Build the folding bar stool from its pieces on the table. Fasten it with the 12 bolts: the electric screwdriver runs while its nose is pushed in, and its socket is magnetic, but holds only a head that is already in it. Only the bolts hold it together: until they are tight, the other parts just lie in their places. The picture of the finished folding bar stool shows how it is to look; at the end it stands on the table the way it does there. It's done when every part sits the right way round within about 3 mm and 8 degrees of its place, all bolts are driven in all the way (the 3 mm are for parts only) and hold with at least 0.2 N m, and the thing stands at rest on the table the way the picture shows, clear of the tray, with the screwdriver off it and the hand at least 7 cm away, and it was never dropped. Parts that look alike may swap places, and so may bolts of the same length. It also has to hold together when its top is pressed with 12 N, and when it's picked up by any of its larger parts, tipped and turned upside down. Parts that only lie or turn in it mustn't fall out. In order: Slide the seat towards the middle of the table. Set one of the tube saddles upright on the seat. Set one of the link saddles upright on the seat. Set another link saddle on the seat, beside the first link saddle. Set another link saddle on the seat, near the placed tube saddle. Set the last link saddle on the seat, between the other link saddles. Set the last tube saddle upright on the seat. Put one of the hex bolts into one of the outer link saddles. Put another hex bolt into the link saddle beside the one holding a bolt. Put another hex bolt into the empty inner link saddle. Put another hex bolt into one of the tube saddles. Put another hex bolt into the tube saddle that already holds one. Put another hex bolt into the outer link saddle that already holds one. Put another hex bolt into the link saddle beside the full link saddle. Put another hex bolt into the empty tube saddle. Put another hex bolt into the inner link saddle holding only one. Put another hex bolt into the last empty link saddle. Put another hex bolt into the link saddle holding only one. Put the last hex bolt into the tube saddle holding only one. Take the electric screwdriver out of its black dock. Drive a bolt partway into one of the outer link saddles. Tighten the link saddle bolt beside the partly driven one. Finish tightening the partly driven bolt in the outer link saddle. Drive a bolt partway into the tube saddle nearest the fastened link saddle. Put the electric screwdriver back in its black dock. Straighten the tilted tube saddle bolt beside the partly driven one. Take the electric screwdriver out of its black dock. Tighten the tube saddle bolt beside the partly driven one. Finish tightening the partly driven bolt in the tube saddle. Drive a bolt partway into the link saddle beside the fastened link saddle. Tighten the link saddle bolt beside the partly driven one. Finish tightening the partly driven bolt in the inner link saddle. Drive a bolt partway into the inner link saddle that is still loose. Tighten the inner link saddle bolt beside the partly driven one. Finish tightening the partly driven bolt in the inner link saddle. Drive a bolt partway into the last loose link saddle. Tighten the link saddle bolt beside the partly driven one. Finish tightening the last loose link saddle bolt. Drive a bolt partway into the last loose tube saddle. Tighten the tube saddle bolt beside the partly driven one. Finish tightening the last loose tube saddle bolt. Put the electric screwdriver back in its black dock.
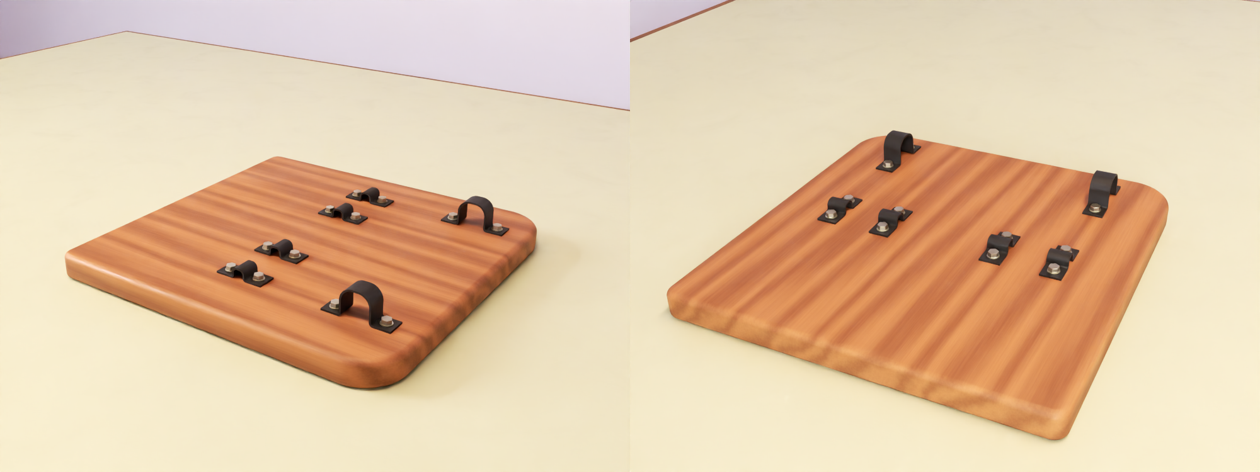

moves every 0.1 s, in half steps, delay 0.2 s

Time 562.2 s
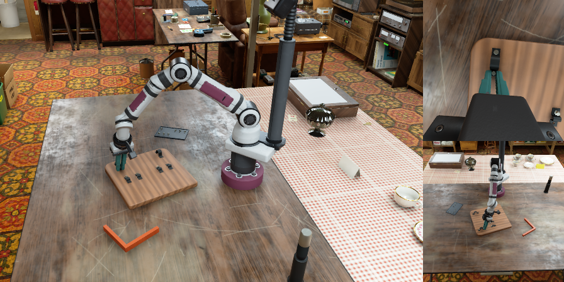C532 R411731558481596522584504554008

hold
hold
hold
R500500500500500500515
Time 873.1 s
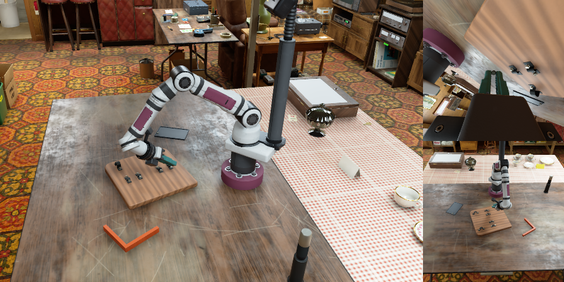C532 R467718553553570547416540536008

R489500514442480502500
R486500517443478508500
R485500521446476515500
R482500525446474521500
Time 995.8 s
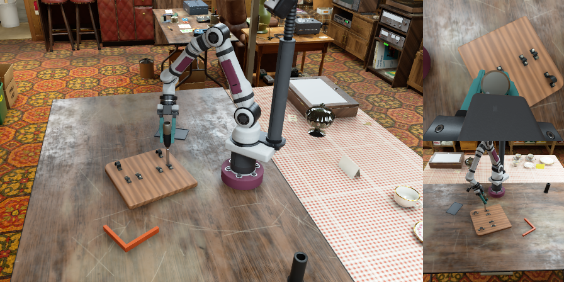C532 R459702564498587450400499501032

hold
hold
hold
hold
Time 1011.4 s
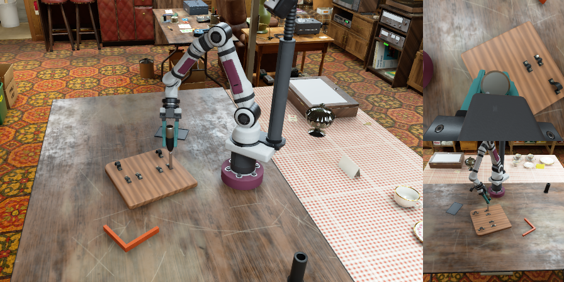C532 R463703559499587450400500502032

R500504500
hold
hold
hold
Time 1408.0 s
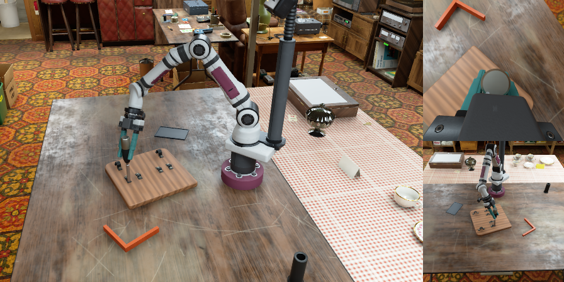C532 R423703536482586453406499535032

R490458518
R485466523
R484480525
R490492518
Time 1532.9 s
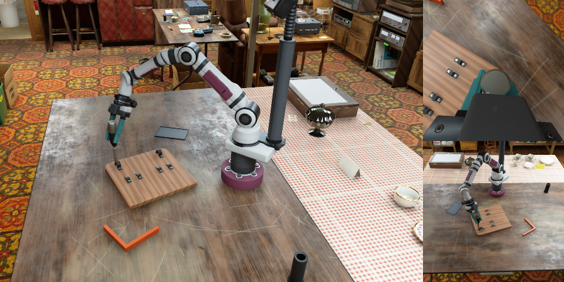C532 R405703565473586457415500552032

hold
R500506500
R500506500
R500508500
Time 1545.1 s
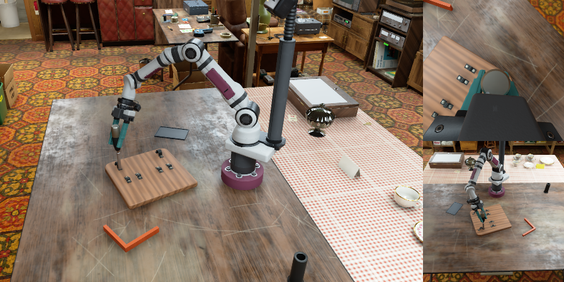C532 R410703557474586457415500552032

hold
R500506500
R500508500
hold
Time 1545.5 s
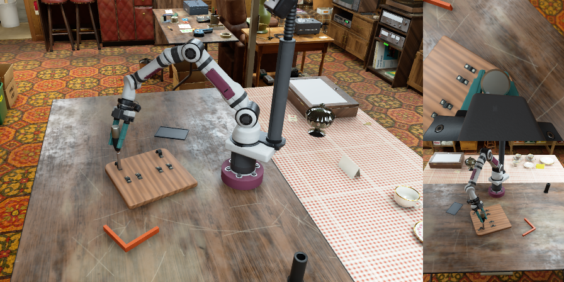C532 R410703557474586457415500552032

hold
hold
R500508500
R500508500
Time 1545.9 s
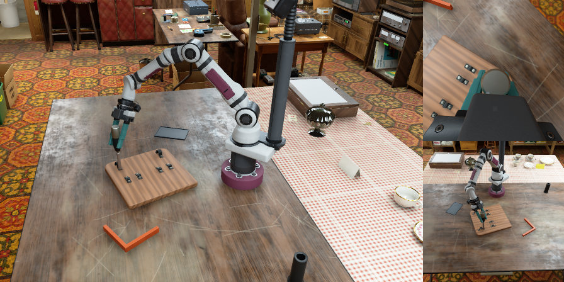C532 R410703557474586456414500551032

hold
R500508500
hold
R500508500
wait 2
R500510500
hold
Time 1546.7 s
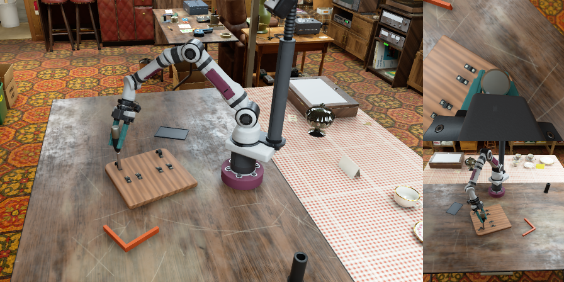C532 R410704557474586456415500552032

hold
R500508500
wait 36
R500506500
R500494498
R500480498
R500472498
R500462498
R498462483500496502500
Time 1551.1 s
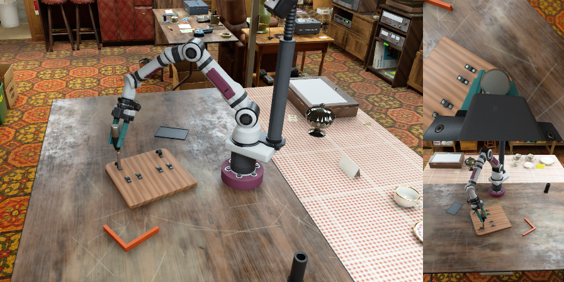C532 R410701556474586457415500552032

R493464459501490504500
R492466433501484504500
R493468412501480504500
R496468399501478506500
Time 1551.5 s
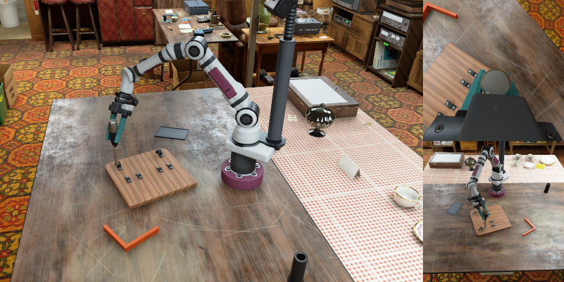C532 R409694551474586456412498548032

R502470396498478508500
R509470395497476505500
R513470394499476506500
R518472398499476506500
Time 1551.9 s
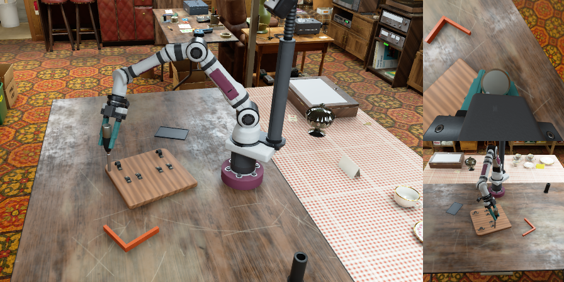C532 R409688530478585453406494534032

R522474400497476505500
R526476399497478503500
R532480399497478503500
R538480400497476503500
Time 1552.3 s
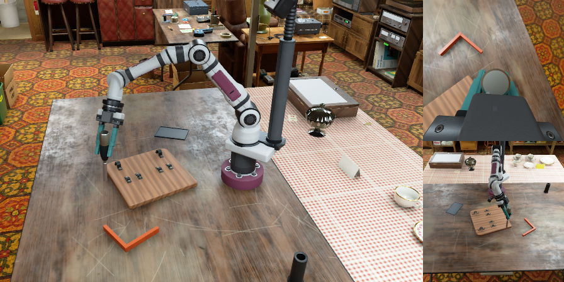C532 R413682508483585450402491517032

R542480401497476503500
R548478404497478503500
R554476405497478503500
R559480409498478502500
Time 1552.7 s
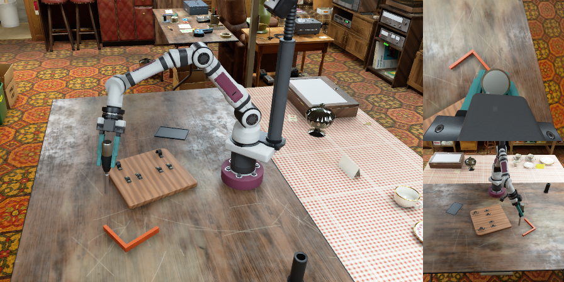C532 R421678487489584447401488501032

R562484413498476502500
R565484416498476502500
R569484419498478502500
R573484420498478500500
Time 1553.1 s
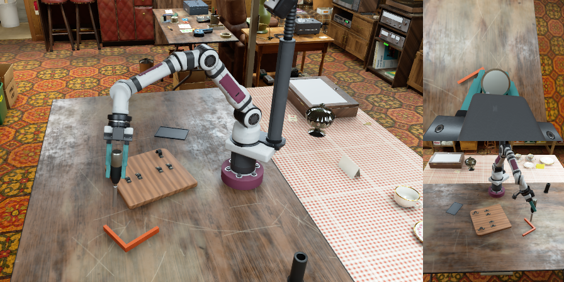C532 R433675468497583445402486485032

R574484422498478500500
R579486427498476500500
R585488431498476500500
R590490436500478498500
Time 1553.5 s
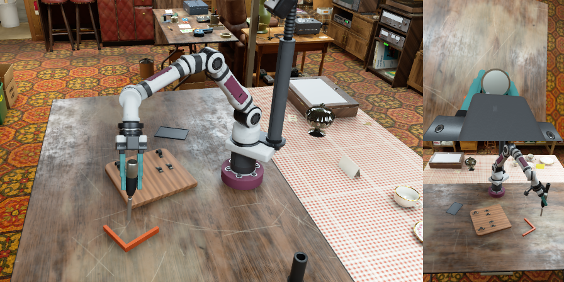C532 R449671452505583445406485470032

R593492441500478498500
R594494443498478498500
R594494447498478498500
R594496453500478498500
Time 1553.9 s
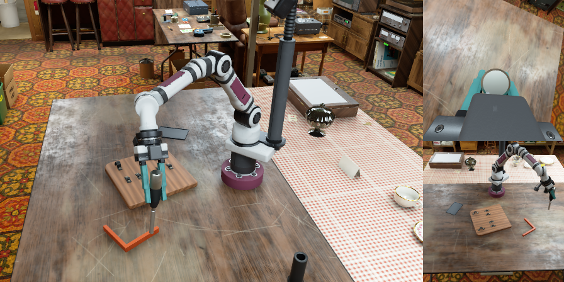C532 R468670438514583447412486455032

R599498458500478498500
R604500463500478498500
R605502468502478498500
R606502474503476497500
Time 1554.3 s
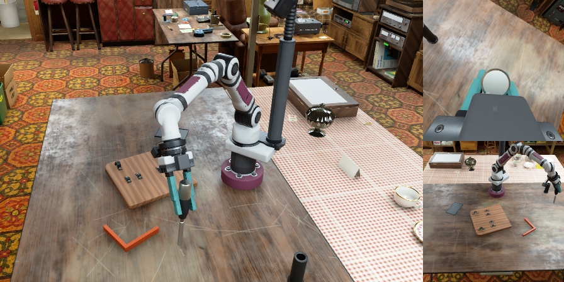C532 R488669429523584450420487441032

R607504480503476497500
R607504487502478498500
R610504491504478499500
R613506498505478497500
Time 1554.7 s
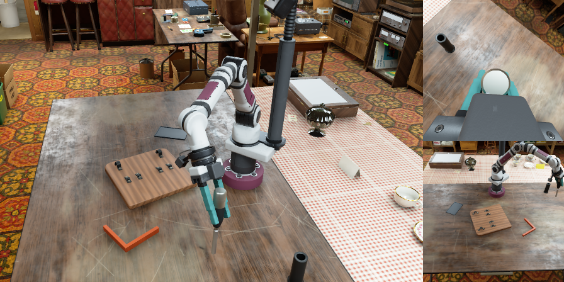C532 R511670424531584456431489429032

R614508502505478497500
R616506505505478497500
R613506508505478497500
R609506516505478497500
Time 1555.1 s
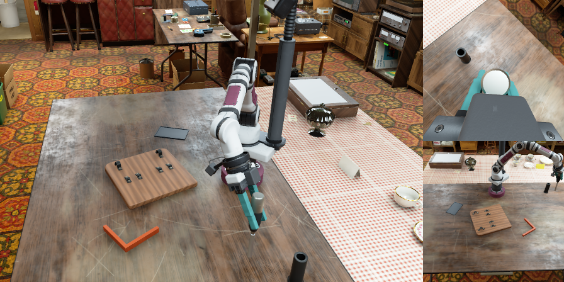C532 R535672423538586465443492418032

R605508523506478499500
R601508526506480499500
R591512526506482499500
R565520522507486497500
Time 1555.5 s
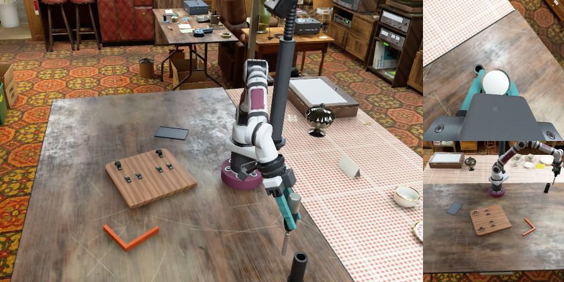C532 R557674427543587475456496410032

R537524516504490499500
R516518510
hold
hold
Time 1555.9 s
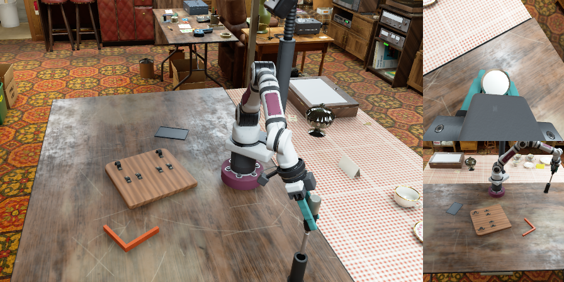C532 R570678431545587482465499407032

hold
R500498500
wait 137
R500504500
R500518502
R500532502
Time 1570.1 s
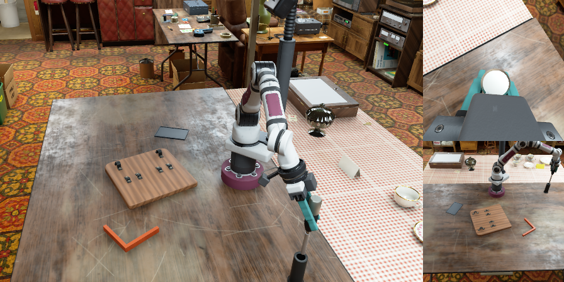C532 R570678431545587482465499407032

R500544502
R500552502
R502556502
R500554500
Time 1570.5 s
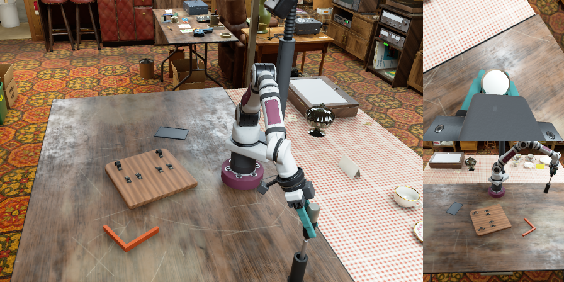C532 R570686431546587482465499406032

R500550500
R498546500
R498538502
R498526502
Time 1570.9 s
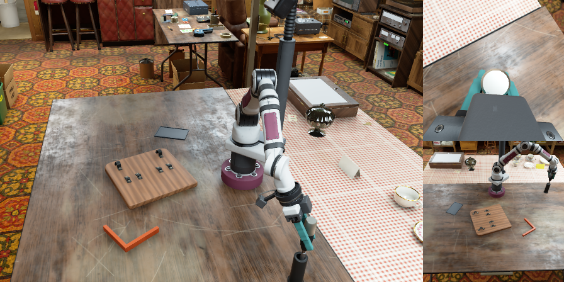C532 R570697431546587482465499406032

R500512500
hold
hold
hold
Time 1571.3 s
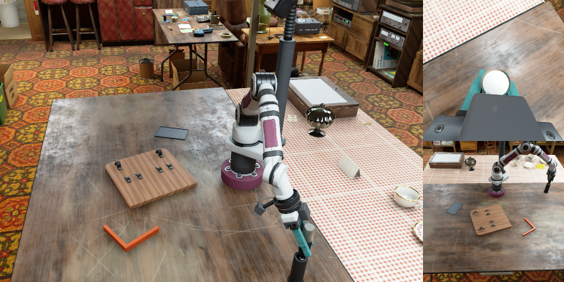C532 R570703432545587482465499406032

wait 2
R498504502
R498508502
R500510500
R500510500
R500510500
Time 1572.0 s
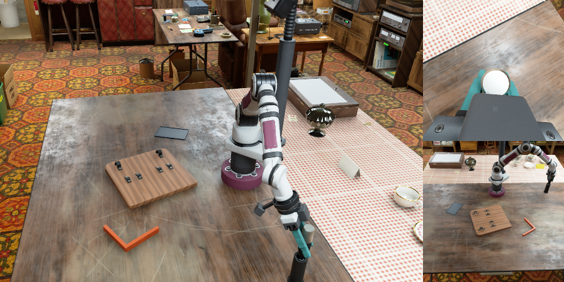C532 R570704432546587482465499406032

R498512500
R498516500
R500498500
hold
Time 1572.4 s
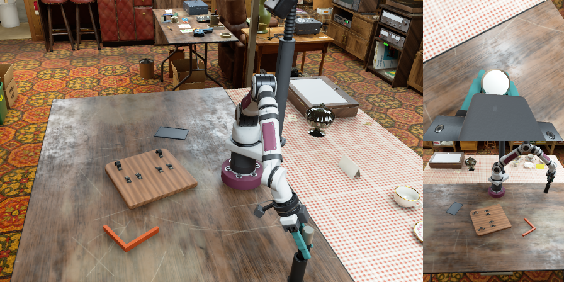C532 R570705432546587482465499406032

hold
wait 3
R500500500500500500516
R498500500
hold
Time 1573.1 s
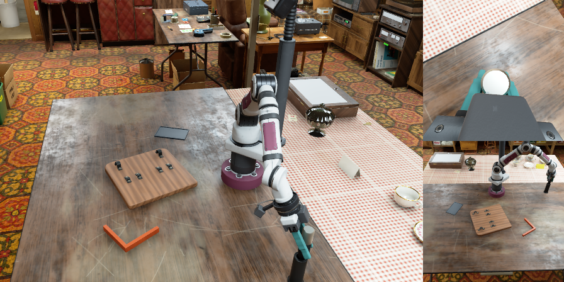C532 R570705432545587482465499406032

hold
hold
hold
hold
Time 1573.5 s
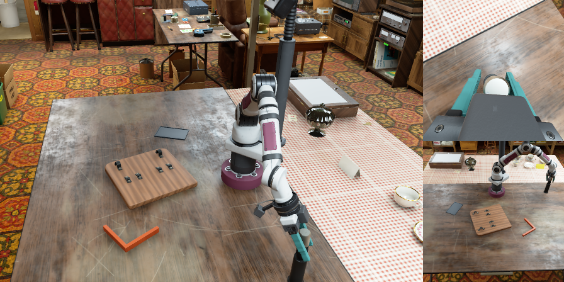C532 R569705432545587482465499406048

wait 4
R500488500
R500468498
R500448498
R502434500
R502430500
R500434498
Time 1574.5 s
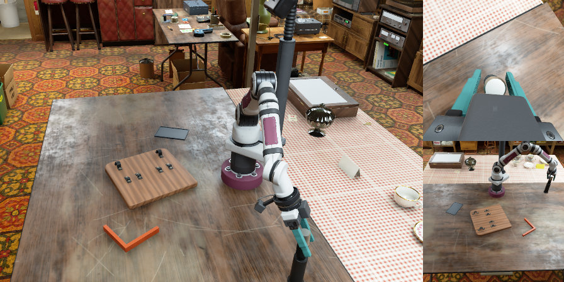C532 R569699431545587482465499406048

R500442498502500498500
R498452500
R498470502
hold
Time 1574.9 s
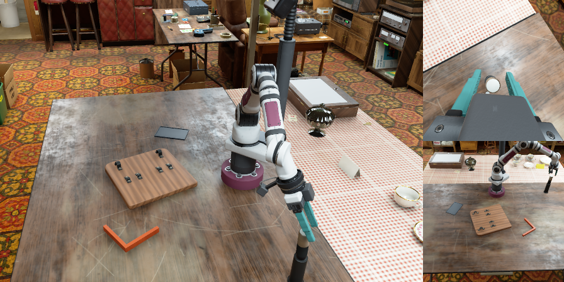C532 R570685431545587482464499407048

hold
hold
hold
hold
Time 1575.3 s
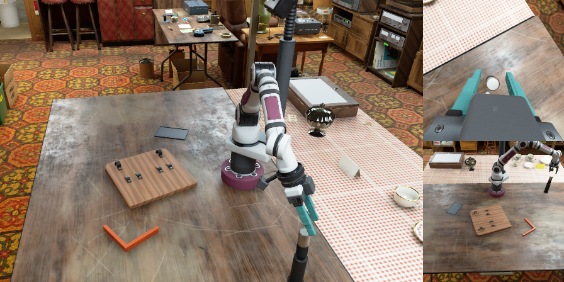C532 R569681432546587482464500407048

hold
hold
hold
hold
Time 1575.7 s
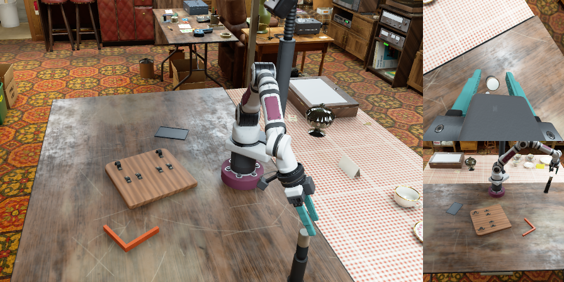C532 R569681431546587482464500407048

hold
hold
hold
hold
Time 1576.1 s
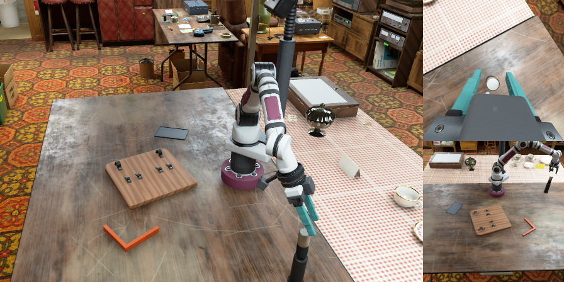C532 R569681431546587482464500407048

done
